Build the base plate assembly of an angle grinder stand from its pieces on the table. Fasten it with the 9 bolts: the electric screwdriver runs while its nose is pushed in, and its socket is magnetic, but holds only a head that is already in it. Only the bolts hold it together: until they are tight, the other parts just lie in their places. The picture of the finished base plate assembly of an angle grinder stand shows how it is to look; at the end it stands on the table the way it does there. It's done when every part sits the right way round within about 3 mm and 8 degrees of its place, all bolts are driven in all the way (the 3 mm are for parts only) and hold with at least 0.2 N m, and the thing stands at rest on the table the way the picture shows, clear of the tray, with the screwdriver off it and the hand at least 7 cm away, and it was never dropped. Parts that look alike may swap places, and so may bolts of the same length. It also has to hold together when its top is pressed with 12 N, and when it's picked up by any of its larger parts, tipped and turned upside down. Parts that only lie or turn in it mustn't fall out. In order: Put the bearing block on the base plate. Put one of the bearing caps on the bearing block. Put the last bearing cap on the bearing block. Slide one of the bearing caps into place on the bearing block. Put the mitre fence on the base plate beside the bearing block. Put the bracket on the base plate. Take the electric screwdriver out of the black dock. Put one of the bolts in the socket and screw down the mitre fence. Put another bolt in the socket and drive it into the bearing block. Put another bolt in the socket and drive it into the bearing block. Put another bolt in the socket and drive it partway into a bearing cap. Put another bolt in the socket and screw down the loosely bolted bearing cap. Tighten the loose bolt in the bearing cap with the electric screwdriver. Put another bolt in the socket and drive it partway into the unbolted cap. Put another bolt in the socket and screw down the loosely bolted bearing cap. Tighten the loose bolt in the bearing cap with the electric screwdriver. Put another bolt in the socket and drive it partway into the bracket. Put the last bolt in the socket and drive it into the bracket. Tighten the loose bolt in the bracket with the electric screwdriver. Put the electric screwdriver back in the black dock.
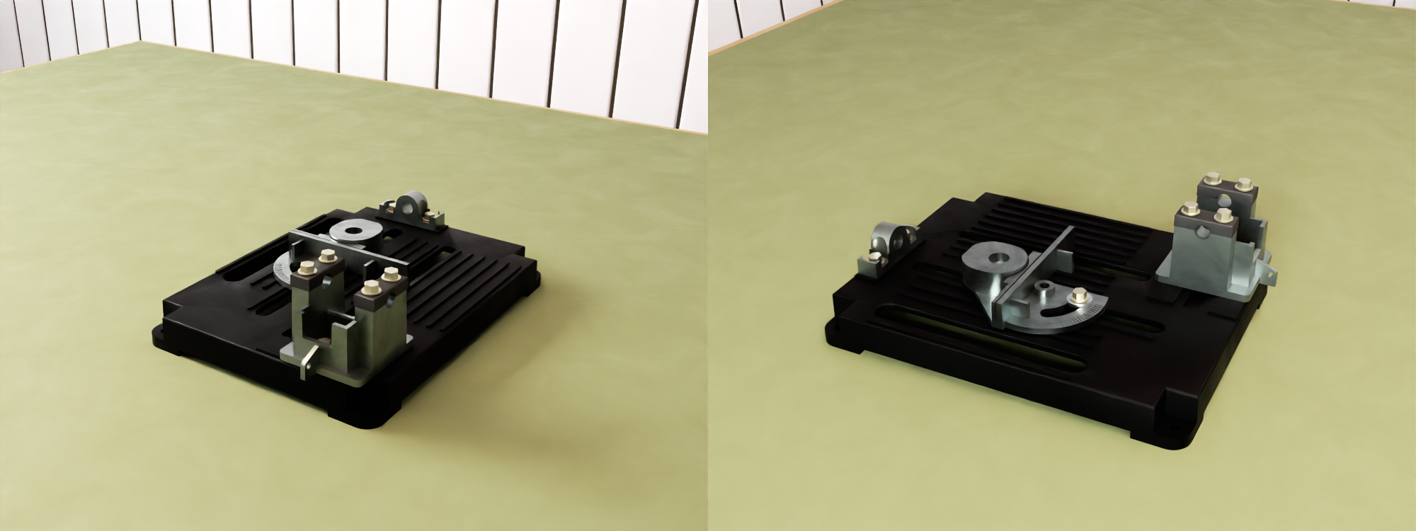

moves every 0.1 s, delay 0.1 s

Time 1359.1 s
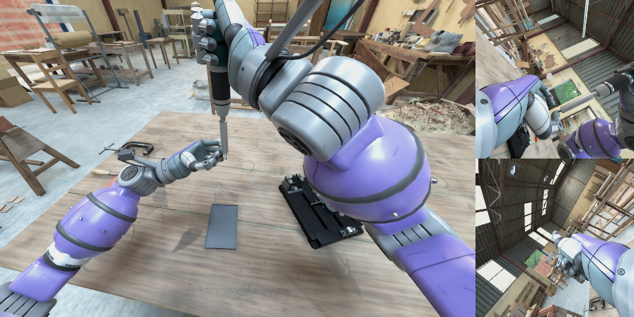C542 R479501315403484518521485597000t554600578i522536560m505532558r488529554e572567275 L492558314586474456456504410005t518467606i518438608m506457574r490460566e405590250 E510542

R535502522488500493500e541473492 L499500501502500504500
R542508525487499492500 L499499501503500507500
R547514521487497493500 L498498501504500509500
R549521513488495494500 L498498501505500510500
R547525503490493496500e544492462 L498498500505500510500e484483509
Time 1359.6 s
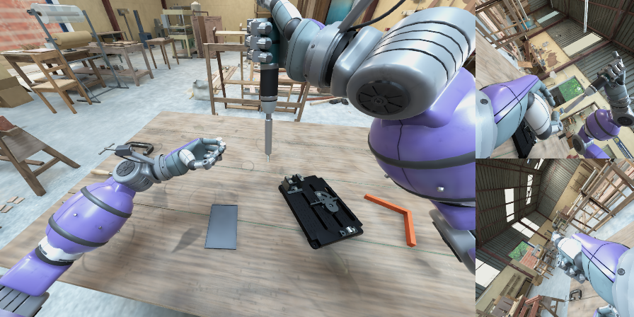C542 R499505325402498519519503598000t554600578i522536560m505532558r488530553e593556268 L491558315588484455455504411005t518467606i518438608m506457574r490460566e402586252 E510542

R546529496493493498500 L498498500505500510500
R546530491496493500500 L498498500505500510500
R544529487499493502500 L498498500505500510500
R541531484501493503500 L497498500505500509500
R540533482503494503500 L497498501505500509500
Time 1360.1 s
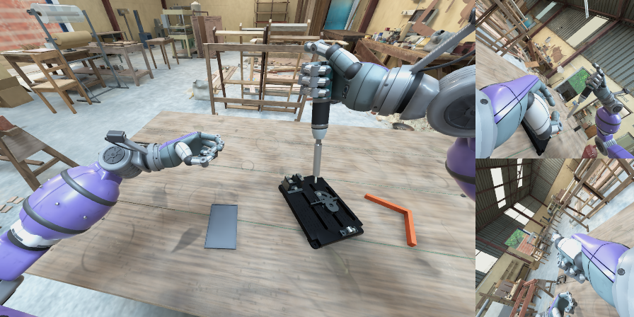C542 R524520322400501507507513599000t554600578i522536560m505533558r488530553e611556245 L490557315589505455455504411005t518467606i518438608m506457574r490460566e394577256 E510542

R539532480505495504500 L498498501505500510500
R538532478506497504500 L499498500505500510500
R537532477507498504500 L498498500505500510500
R537532475509498505500 L498498500505500510500
R536532473510499505500 L498498500505500510500
